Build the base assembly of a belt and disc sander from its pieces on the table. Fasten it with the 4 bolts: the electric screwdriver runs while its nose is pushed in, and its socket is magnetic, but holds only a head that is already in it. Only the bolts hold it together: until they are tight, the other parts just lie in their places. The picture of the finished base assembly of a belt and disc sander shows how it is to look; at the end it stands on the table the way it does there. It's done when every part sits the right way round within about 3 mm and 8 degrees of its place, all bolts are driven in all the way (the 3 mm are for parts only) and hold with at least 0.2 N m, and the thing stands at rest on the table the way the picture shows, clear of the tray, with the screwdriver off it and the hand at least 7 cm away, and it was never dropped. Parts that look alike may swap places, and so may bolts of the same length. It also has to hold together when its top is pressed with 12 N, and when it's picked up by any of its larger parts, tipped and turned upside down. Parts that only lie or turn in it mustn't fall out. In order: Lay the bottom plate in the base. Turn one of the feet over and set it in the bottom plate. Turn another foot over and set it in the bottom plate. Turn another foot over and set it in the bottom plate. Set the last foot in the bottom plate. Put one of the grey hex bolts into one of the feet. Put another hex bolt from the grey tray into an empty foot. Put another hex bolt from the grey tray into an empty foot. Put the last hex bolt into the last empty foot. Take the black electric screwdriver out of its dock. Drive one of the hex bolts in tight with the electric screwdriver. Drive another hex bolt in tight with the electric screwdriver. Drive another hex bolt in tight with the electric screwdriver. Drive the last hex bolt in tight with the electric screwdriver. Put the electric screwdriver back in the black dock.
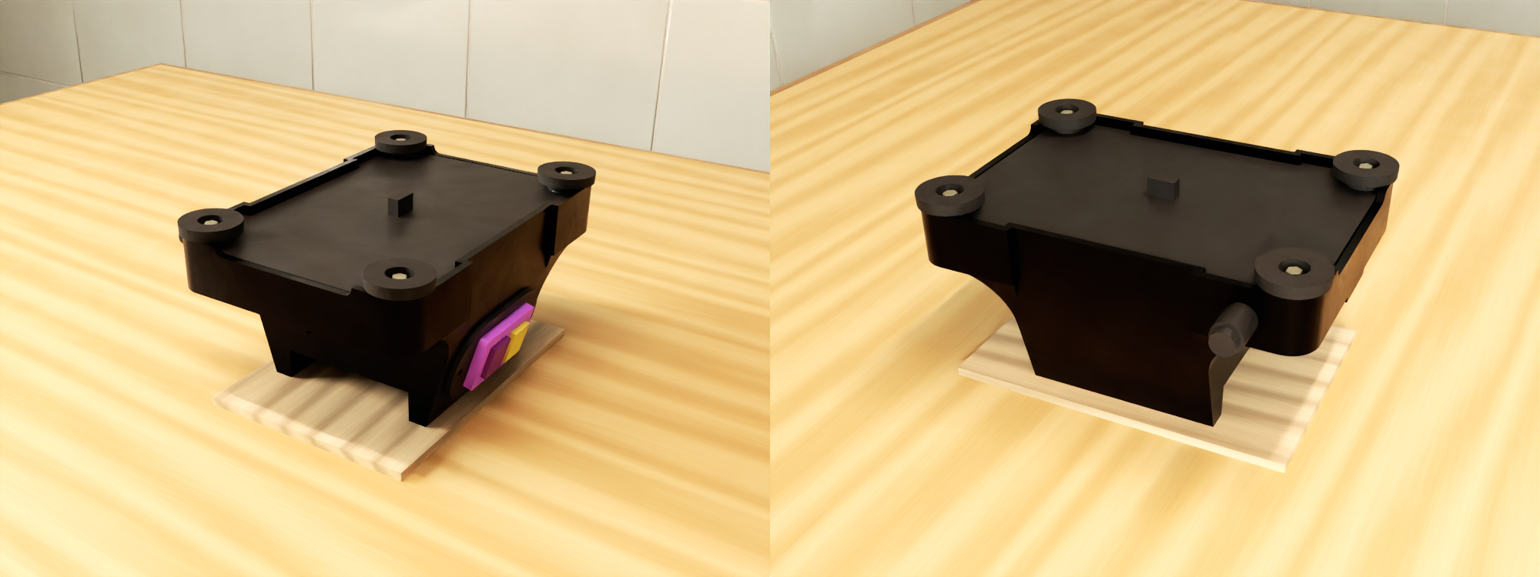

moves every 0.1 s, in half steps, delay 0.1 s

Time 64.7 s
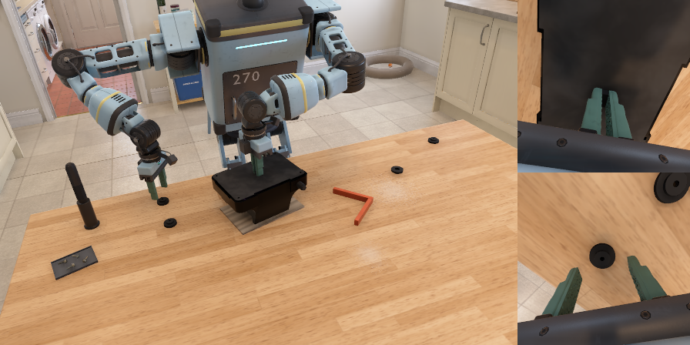C531 R405683524500600500477500403062e350584556 L489660507501600502551501414008e559595535

hold
L498500499
hold
L499500497
L501500498
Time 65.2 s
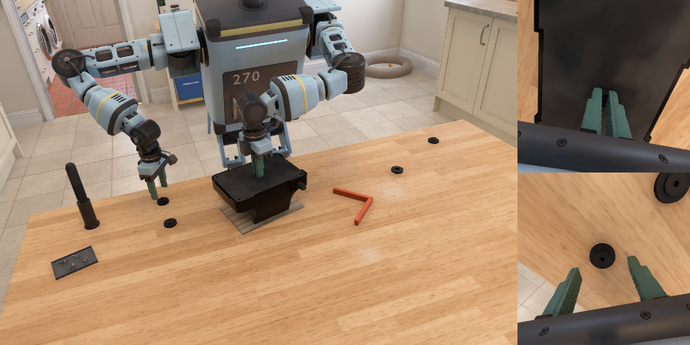C531 R405683524500600500477500403062e350584556 L489661507501600502551501414008e559596535

L500500500
L502500501
L499500502
hold
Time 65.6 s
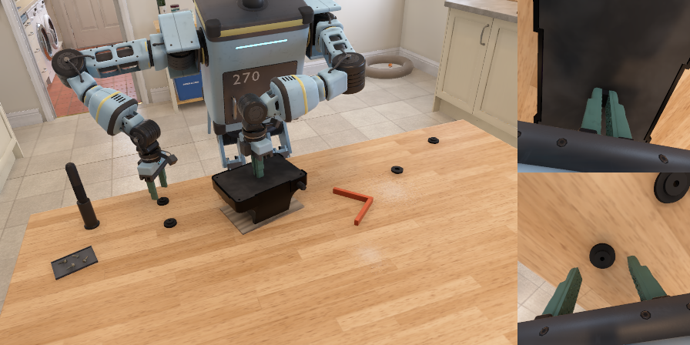C531 R405683524500600500477500403062e350584556 L489661507501600502551501414008e559596535

L497498501
L497500501
L497504501
L497506501
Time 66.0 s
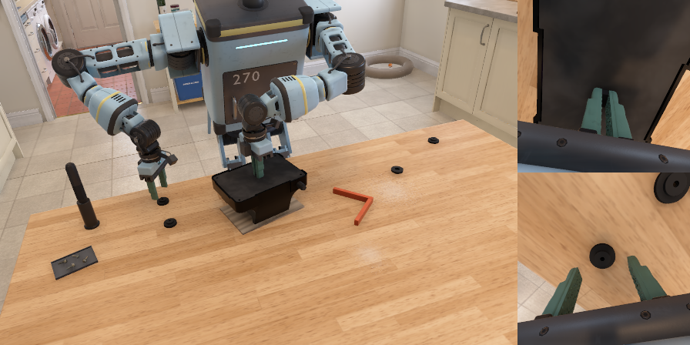C531 R405683524500600500477500403062e350584556 L489662507501600502552501414008e559597535

L500506500
L500506500
hold
L498498499500500500500
hold
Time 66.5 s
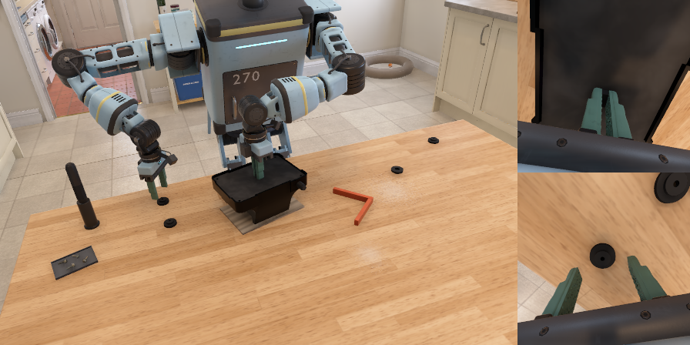C531 R405683524500600500477500403062e350584556 L489662507500600501551501414008e559597535

hold
hold
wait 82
R500502500500500500492 L497498501
R501512503
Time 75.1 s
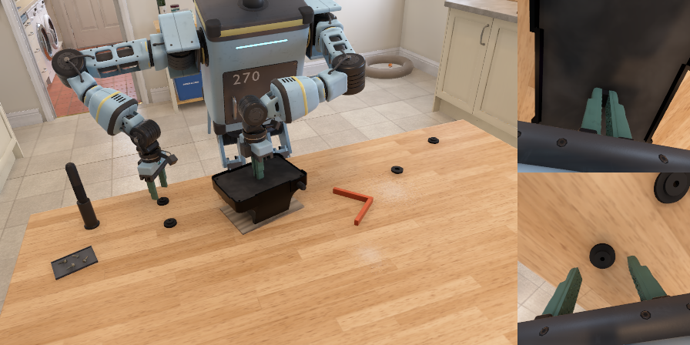C531 R405683524500600500477500403062e350584556 L489662507501600501551500414008e559597535

R501524503
R501534504
R501538504
R501532503
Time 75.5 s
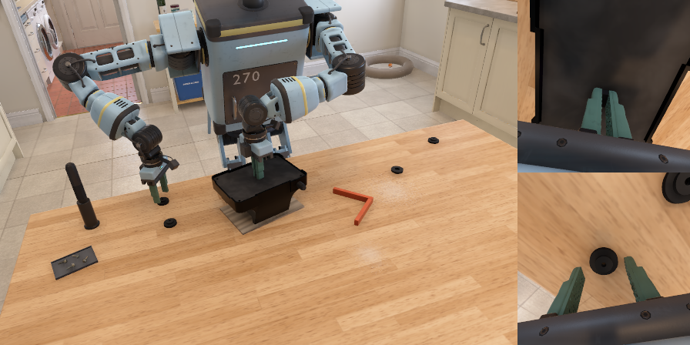C531 R405689525499600500477500403054e351586554 L489662507501600501552500414008e559597535

R502522501
R500512500
R500504500
hold
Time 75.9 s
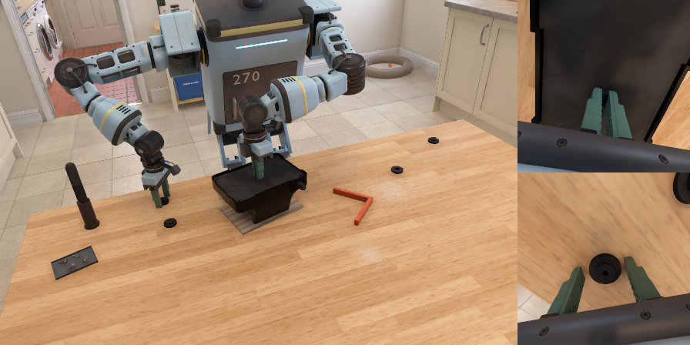C531 R406693525500600500477500403054e352589552 L489662507501600501552500414008e559597535

R500500500500500500460
R500500500500500500460
R500500500500500500460
R500500500500500500490
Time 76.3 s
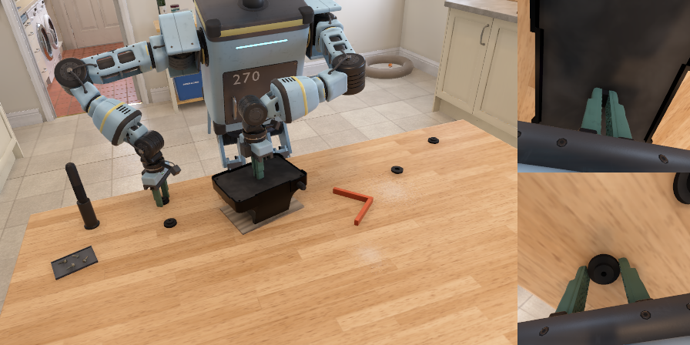C531 R406693525500600500477500403039e352589552 L489662507501600501552500414008e559597535

R500500500500500500490
R500500500500500500490
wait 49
L497500501502500501517
hold
hold
hold
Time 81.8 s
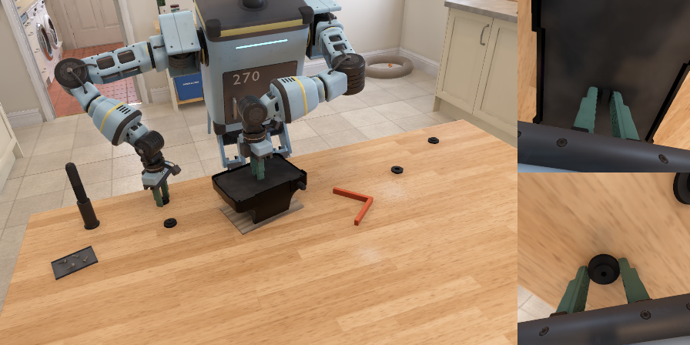C531 R406693525500600500477500403039e352590552 L489662507500600501551501414025e559597535

R500498500
R500486500 L502490501
R498470499 L502476501500500500538
R502448501504492493500 L501460498494494506500
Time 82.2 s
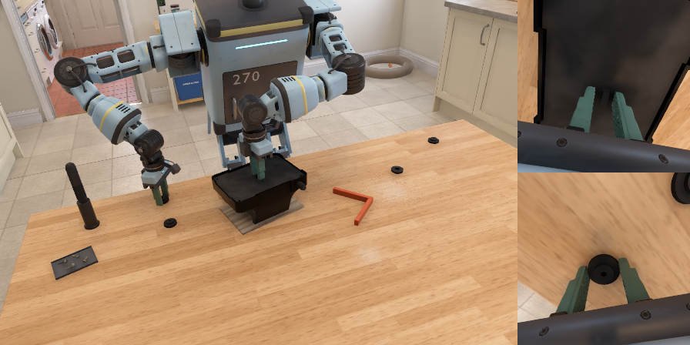C531 R406691525500600500477500403039e352589552 L489661507500600502552501414025e559597535

R506428502509482486500 L503454497489488515500
R517414499514472477500 L511454493482480528500
R530408493518466472500 L518456489477474539500
R551414486517462468500 L527460488475472544500
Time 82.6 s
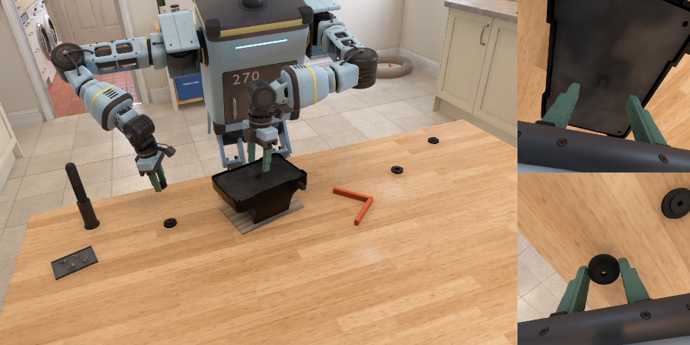C531 R408675525511599508492509401039e350580559 L490651506486599490561501421063e568594536

R571428477516460463500 L533464490477472545500
R584440469515460461500 L535468491478472547500
R590448465511462460500 L535470489480474548500
R594454464510466459500 L537468489483476551500
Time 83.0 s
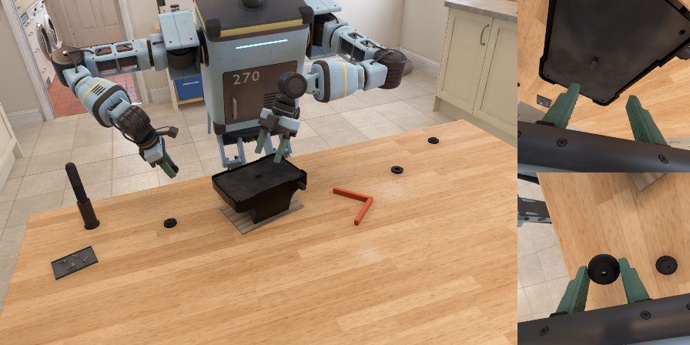C531 R423660519532591526525518405039e351582555 L497644504458585467574511434063e590599545

R594456464508466458500 L539466490484478554500
R594458464506468458500 L541466491484480554500
R594460464502470456500e544538432 L541464491486482554500e558548585
R595462462501472454500 L541464491488484555500
